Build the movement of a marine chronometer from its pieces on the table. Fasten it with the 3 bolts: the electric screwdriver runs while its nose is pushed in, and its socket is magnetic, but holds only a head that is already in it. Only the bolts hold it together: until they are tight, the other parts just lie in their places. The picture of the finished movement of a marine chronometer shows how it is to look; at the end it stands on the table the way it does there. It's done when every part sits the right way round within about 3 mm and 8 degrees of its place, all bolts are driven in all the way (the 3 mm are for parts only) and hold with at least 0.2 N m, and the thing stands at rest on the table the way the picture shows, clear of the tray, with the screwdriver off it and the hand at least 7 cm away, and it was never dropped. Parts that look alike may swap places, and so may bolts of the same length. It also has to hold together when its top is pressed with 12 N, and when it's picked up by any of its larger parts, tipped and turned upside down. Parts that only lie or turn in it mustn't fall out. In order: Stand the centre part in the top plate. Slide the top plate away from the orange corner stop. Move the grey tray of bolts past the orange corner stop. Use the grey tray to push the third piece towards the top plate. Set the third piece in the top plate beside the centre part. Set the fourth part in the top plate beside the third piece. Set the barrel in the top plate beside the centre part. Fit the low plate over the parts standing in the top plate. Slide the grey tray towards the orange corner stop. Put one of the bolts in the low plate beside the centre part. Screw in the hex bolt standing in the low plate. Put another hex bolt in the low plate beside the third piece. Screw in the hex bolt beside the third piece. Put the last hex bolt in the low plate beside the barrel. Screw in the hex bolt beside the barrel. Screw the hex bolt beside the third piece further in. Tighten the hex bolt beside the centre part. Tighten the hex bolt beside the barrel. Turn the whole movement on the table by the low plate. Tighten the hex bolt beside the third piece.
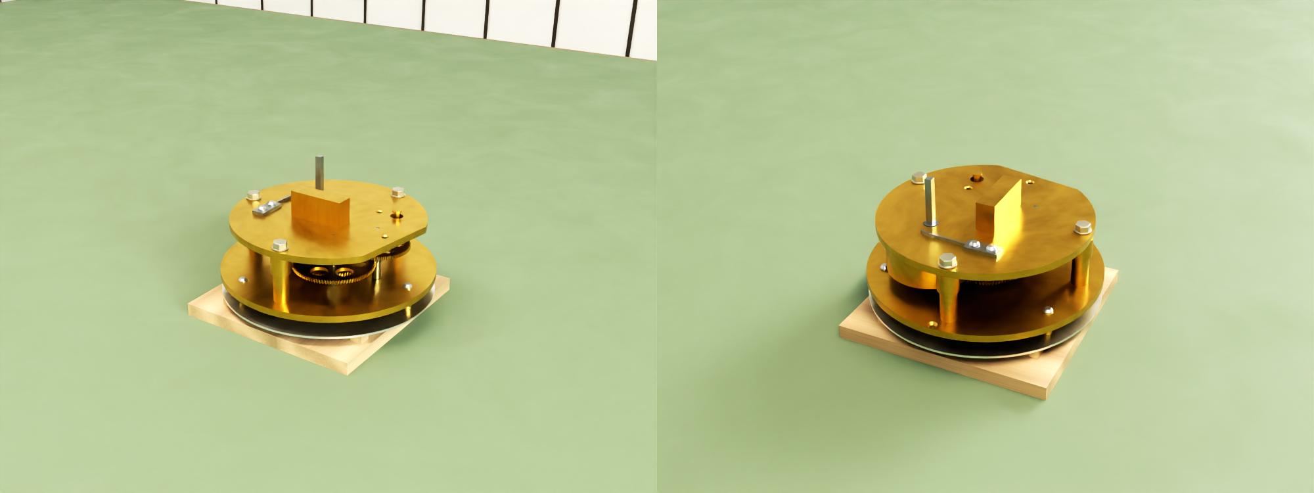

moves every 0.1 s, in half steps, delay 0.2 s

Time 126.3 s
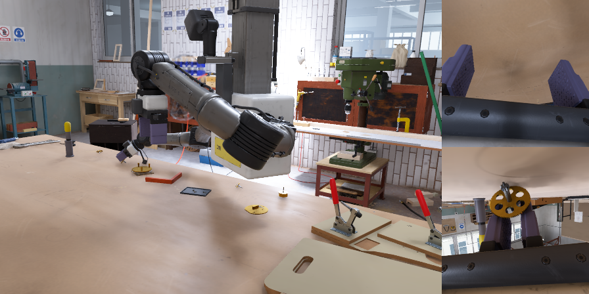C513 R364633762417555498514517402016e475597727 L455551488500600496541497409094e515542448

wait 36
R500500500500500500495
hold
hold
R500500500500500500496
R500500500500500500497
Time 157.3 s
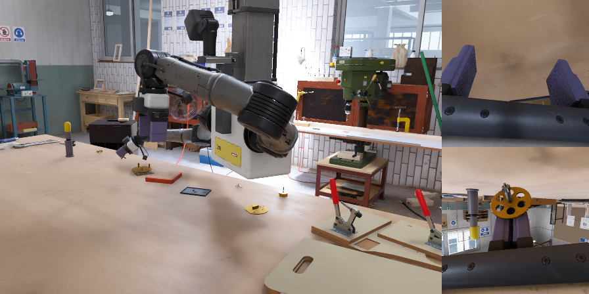C513 R364626758417556499519527406002e478593729 L454550490494599490545494411084e522527451

R472460484532482500500e479478504 L481494521479488527500
R473462487533480498500 L479494516479490527500
R471462486533480498500 L476496502478492529500e495484509
R471462483532482500500 L472500488478492529500
R473462479531482499500 L467504474477494528500
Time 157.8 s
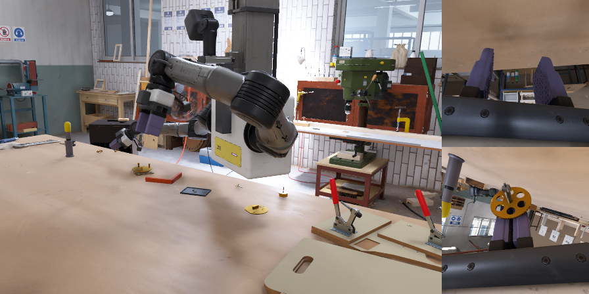C513 R357615755417556501534552422002e473586731 L450548497472591469557490418050e518521454

R474464478532480497500 L461508464477496528500
R473464475532480497500 L459510460477498528500
R472466472533482498500 L458508462475500527500
R473466471532480500500 L461504468475502527500
R475468472532480500500 L465500473475504527500e499510497
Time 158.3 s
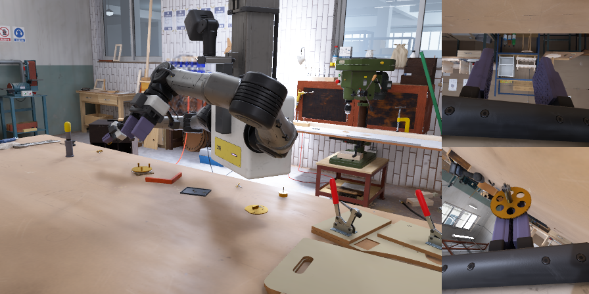C513 R349605749418557504547571448002e467579731 L441548490452573450563489423050e518523454

R474468469531480499500 L467498476473506526500
R472466465531480499500 L470496480473508526500
R471468462531480499500 L472498484474508524500
R472472461532480500500 L472498488474510524500
R472474461532480500500 L475498495473512523500
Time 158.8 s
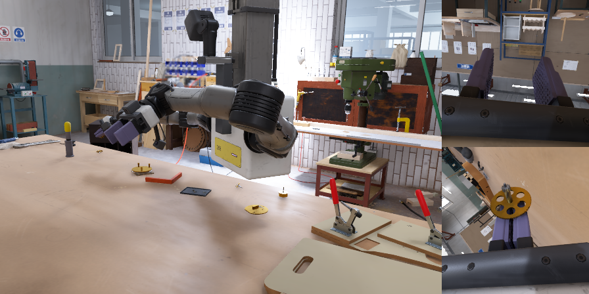C513 R341595740417556505554582480002e461572731 L431548483436546439563486424050e517526452

R472474461531480499500 L478496499474514522500e498510496
R473474459531480499500 L481498505473516519500
R473474454532480500500 L483498509473518519500
R476476454532480500500 L487502515473518519500
R475476451531480499500 L487500518472518516500
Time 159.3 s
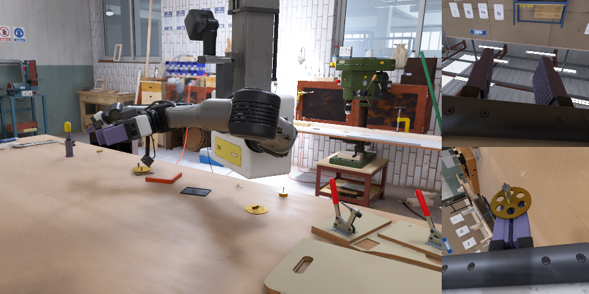C513 R333587729416555506555582515002e454565729 L425547483422516439558480421050e516530451

R475478448530478501500 L487504522471518513500
R476480447530478501500 L488506528471520513500e494510499
R479482444531478502500 L494512534472522512500
R480484442531478502500 L497516537473524507500
R479486441530478501500 L499518538473524507500
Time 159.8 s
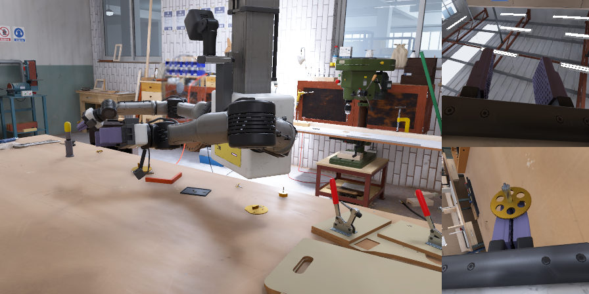C513 R327582716415553505549575544002e447559726 L422547488413492451549468419050e515534450

R477486440530478501500 L499518541472522509500
R478488439531478502500 L503522543471522506500e490510501
R482490436530480504500e472488481 L505526547469522505500
R484492435529480503500 L510530547470522504500
R487492435530478501500 L513536549472522500500
